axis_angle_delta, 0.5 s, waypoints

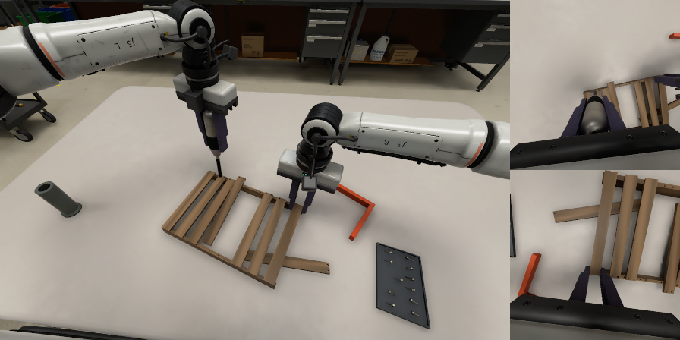R 458 -74 36, 0 0 -100, 32 95 0, 24. L 545 155 159, 3 0 -100, -40 -92 -1, 36. Base. Head 6 48. Camera 147 9 510, 67 7 -74, 11 -99 0

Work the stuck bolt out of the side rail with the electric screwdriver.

right position: 0.0 -0.1 -0.9; rotation: -0.57 0.42 0.70 0.2; gripper: 0.0
left position: 0.1 -0.1 0.0; rotation: -0.76 -0.66 0.00 1.2; gripper: 0.0
base: 0.0 0.0 0.0
